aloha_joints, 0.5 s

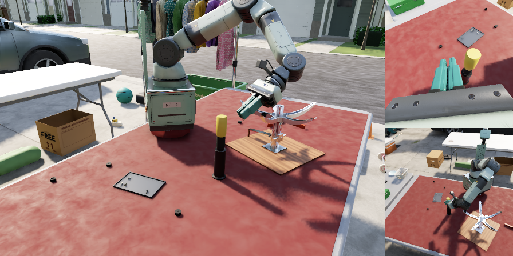R joints 20 56 -43 93 -20 63 -64, 176 -479 253, -79 -25 -56, -34 94 7, 6. Camera -134 -1239 548, 18 90 -40, 98 -19 1
[0.354, 0.971, -0.753, 1.628, -0.347, 1.094, -1.117, 0.06]

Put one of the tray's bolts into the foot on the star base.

[0.218, 1.202, -0.757, 1.288, -0.347, 1.580, -0.990, 0.00]
